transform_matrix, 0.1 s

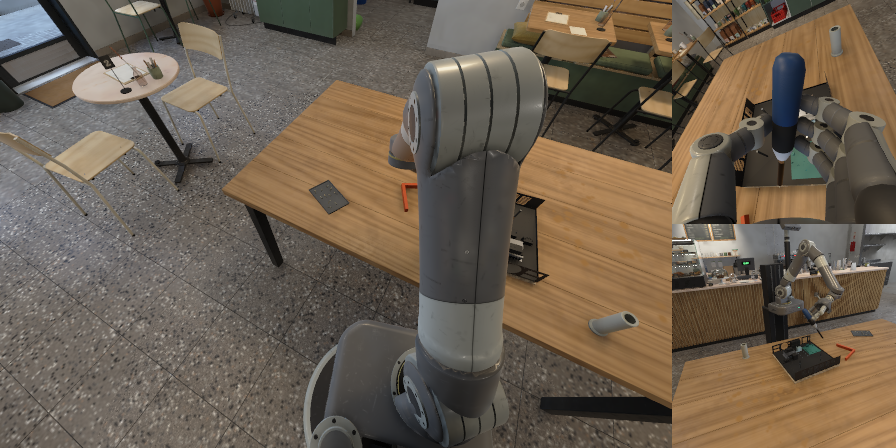R 552 -140 233, 4 -88 -47, -87 19 -45, 25, tips 0 -24 175, 30 24 177, 0 25 177, -30 24 178. Base. Head 12 56. Camera 10 172 788, 55 12 -83, 21 -98 0
matrix: -0.487 -0.872 0.043 0.552 -0.425 0.194 -0.884 -0.140 0.763 -0.449 -0.465 0.233; gripper: 0.025; thumb: 0.000 -0.024 0.175; index: 0.030 0.024 0.177; middle: 0.000 0.025 0.177; ring: -0.030 0.024 0.178
base: 0.000 0.000 0.000
head: 0.209 0.977

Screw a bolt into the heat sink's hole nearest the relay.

matrix: -0.291 -0.956 0.036 0.536 -0.324 0.063 -0.944 -0.188 0.900 -0.287 -0.328 0.247; gripper: 0.010; thumb: 0.000 -0.001 0.166; index: 0.030 0.012 0.173; middle: 0.000 0.012 0.174; ring: -0.030 0.010 0.173
